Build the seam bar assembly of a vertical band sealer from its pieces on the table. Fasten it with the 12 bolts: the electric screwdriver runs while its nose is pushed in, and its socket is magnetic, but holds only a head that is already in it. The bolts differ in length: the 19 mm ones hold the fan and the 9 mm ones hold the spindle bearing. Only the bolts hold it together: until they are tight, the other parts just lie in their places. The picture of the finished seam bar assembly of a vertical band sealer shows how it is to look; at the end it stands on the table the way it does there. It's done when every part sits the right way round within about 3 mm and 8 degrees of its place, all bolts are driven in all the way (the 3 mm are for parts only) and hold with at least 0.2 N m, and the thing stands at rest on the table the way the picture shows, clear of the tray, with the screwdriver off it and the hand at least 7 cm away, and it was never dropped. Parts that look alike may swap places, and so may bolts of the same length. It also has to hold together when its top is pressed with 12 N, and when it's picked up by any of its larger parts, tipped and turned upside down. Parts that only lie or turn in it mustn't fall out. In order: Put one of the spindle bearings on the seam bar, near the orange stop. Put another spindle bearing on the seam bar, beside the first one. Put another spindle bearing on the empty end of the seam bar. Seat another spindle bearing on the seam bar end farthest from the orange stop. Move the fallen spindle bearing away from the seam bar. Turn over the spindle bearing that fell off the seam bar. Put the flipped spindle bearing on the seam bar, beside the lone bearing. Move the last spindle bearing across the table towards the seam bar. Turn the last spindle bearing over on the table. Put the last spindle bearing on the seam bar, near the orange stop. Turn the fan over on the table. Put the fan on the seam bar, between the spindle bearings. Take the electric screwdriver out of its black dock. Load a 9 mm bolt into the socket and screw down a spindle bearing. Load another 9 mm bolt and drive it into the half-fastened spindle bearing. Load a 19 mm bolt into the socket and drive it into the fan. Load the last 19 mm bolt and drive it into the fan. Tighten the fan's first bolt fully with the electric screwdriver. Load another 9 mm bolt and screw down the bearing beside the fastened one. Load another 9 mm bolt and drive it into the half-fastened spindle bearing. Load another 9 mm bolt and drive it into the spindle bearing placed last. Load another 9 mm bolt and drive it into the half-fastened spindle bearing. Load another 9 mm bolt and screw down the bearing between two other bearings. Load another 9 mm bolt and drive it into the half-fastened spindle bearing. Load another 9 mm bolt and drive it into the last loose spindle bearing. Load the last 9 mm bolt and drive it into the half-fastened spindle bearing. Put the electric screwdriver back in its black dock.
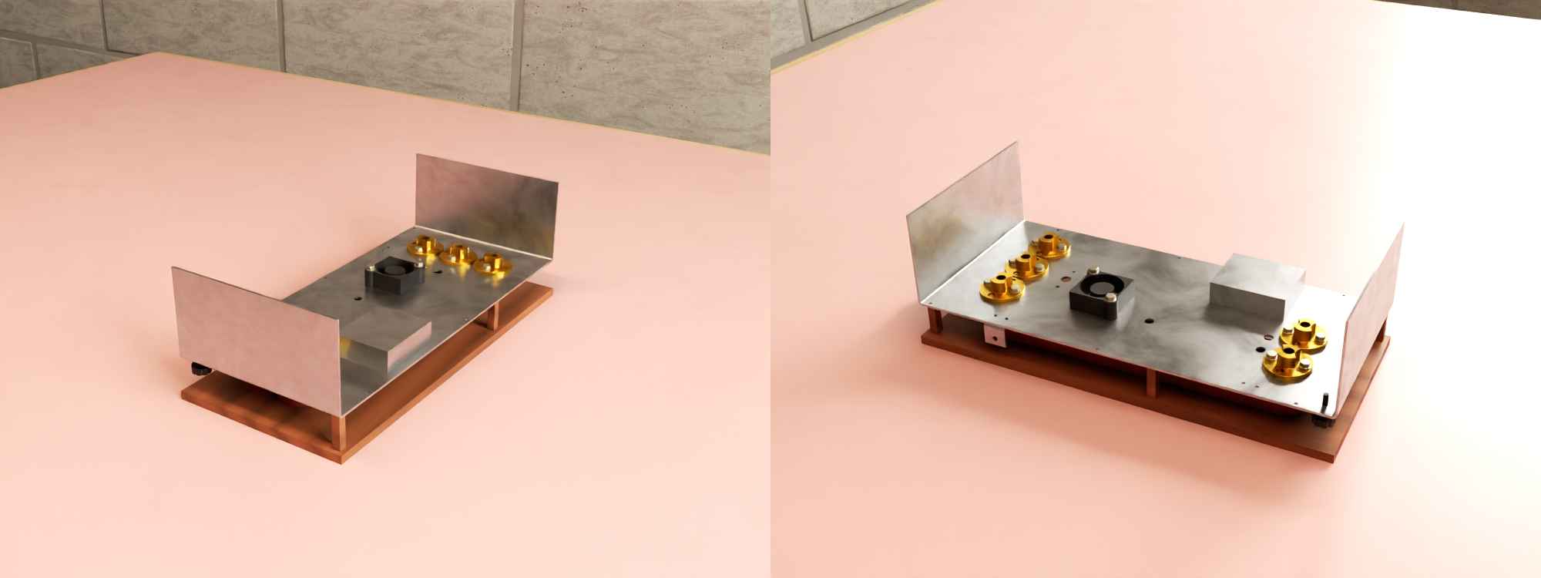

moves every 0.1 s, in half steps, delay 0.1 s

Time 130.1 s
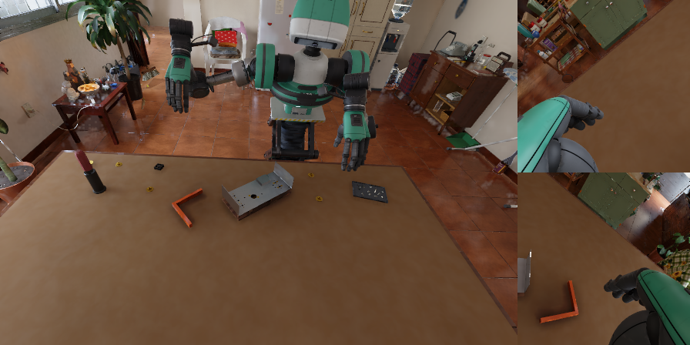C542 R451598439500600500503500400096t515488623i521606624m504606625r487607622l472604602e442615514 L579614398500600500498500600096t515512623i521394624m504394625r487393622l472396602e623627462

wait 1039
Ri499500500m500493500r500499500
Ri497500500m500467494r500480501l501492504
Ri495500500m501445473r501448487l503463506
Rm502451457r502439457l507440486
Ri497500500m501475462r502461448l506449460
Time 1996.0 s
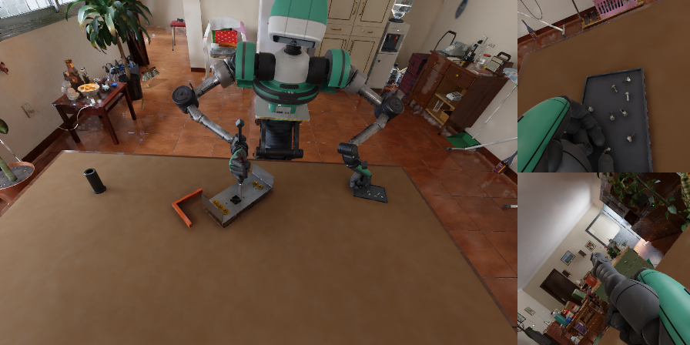C542 R511632392573491432431488428000t566594580i522537569m505532558r489529555l472536568e432626495 L632691436498596474403492477004t518467606i518440607m506457574r490460566l478461560e664623502

hold
Lt500495500i501505500
hold
Li501505500
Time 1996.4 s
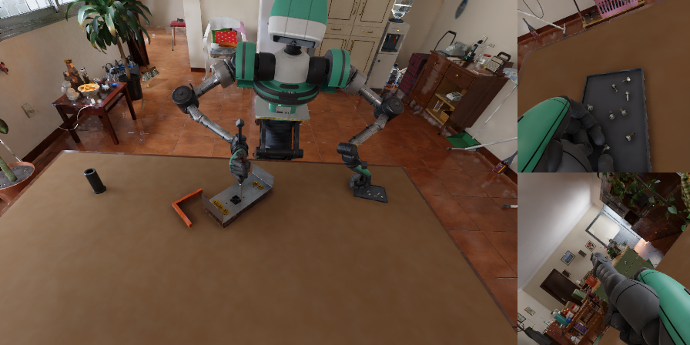C542 R511632392573491432431488428000t566594580i522537569m505532558r489529555l472536568e432626495 L632691436499596473403492476003t518466606i518440608m506457574r490460566l478461560e664623502

L497504501i500504501
Li500504501
Lt500499500i500504501
Lt500497500
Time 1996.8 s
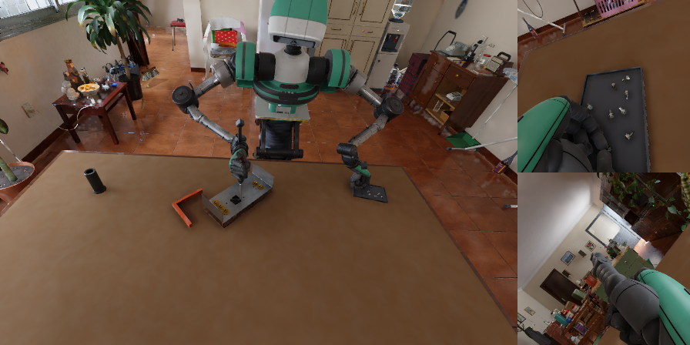C542 R511632392573491432431488428000t566594580i522537569m505532558r489529555l472536568e432626495 L632691436498596473403492476000t518462606i519447607m506457574r490460566l478461560e664624502

Lt500496500
Lt500499499i500501499m500500499l501500499
Li500502499m500500497r500499498l501499498
Lr500500497l501500497
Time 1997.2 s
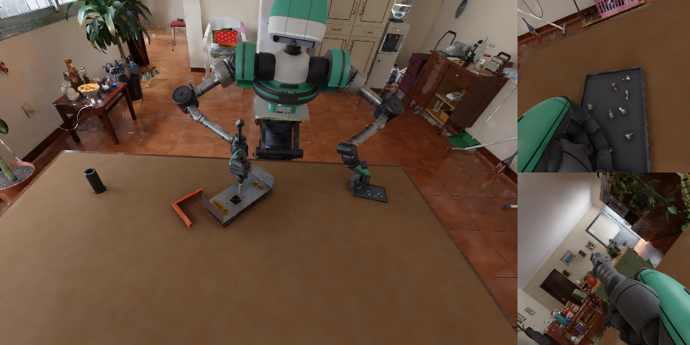C542 R511632392573491432431488428000t566594580i522537569m505532558r489529555l472536568e432626495 L632691436498596473403492476000t518461607i519448608m506457574r490460566l479461559e664624502

Lt500498499m500500497r500500497
Lt500498499m500500497r500500497l500500498
Lr500499498
Ll500499499
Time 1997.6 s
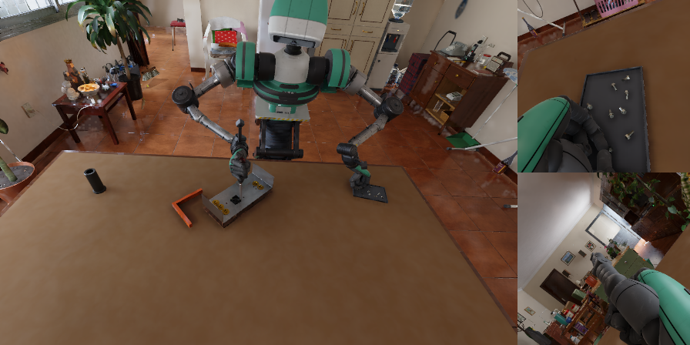C542 R511632392573491432431488428000t566594580i522537569m505532558r489529555l472536568e432626495 L632691436498596473403492476000t518462606i519448607m506457570r490460563l479461557e664624502

Lr500499499
L498500499
L498498499t500499499i500501500
L498494499t500499500r500500501
L500488500m500500501l500500501
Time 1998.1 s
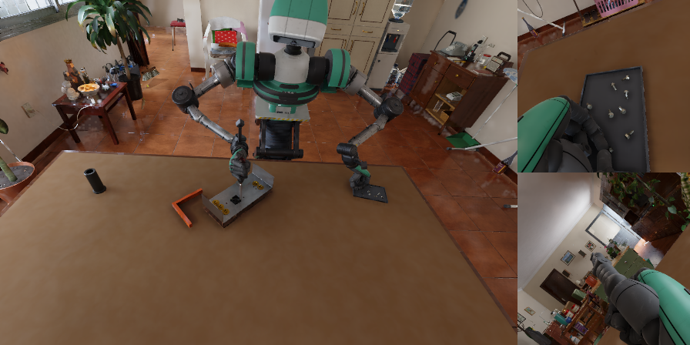C542 R511632392573491432431488428000t566594580i522537569m505532558r489529555l472536568e432626495 L631691436498596473403491476000t518462606i519448607m506457569r490459561l479460555e664624502

L501484503
L501480503m500500502r500501501
L499482502
Ll500500501
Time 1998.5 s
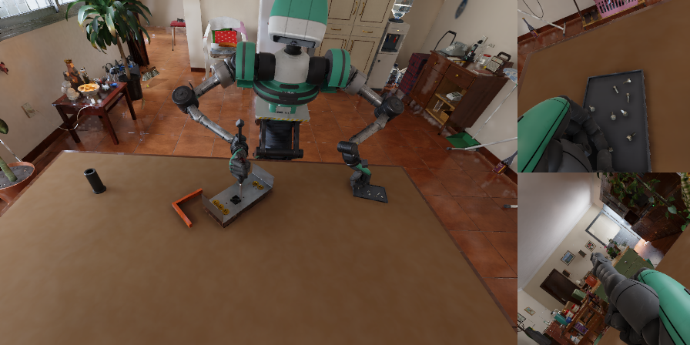C542 R511632392573491432431488428000t566594580i522537569m505532558r489529555l472536568e432626495 L631689436498596473403491476000t518461606i519448608m506457570r490459562l479460556e664623502

hold
hold
hold
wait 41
Le496514507
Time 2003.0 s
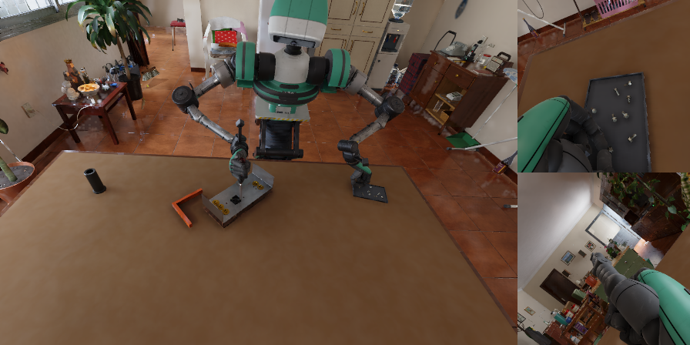C542 R511632392573491432431488428000t566594580i522537569m505532558r489529555l472536568e432626495 L631687436498596473403491476000t518461606i519448608m506457571r490460563l478460557e664622502

Le493530514
L500500500e488542521
Le486544522
Le482544524
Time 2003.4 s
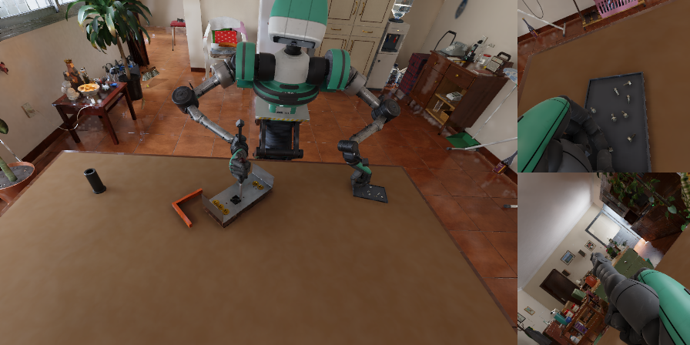C542 R512632392573491432431488428000t566594580i522537569m505532558r489529555l472536568e432626495 L631687436498596473403491476000t518461606i519448608m506457571r490460563l478460557e663627504

Le479546524
Le476548525
L500498500e473548526
R500488500 L497488501499504502500
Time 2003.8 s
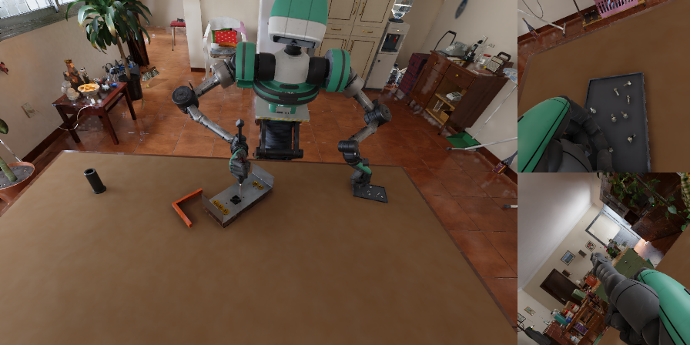C542 R511632392573491432431488428000t566594580i522537569m505532558r489529555l472536568e432626495 L631687436498596473403491476000t518461606i519448608m506457571r490460563l478460557e659636509

R500476500 L493476500498508506500e499504512
R499466502 L488472499500516514500
R501464503 L484474499499524523500
R503462502 L479478498498528528500
